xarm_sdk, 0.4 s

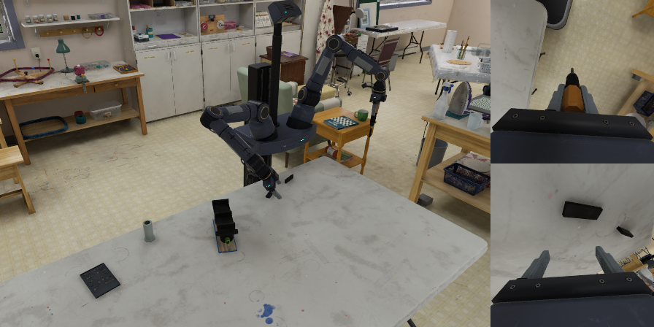R 416 -330 62, 16 57 -80, -75 60 28, 87. L 402 399 303, -1 0 -100, -25 97 0, 28. Base. Camera 1535 -1383 1081, -69 52 -50, 60 80 1
right.set_servo_cartesian([416.4, -329.6, 61.6, 160.8, 31.7, -138.8])
right.set_gripper_position(669)
left.set_servo_cartesian([401.7, 398.7, 303.2, 179.7, -0.3, -165.5])
left.set_gripper_position(217)
base.move(0.0, 0.0, 0.0)

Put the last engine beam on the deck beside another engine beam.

right.set_servo_cartesian([414.4, -300.5, 45.9, 174.0, 40.8, -105.4])
left.set_servo_cartesian([401.7, 398.7, 303.8, 179.7, -0.3, -165.5])
left.set_gripper_position(0)
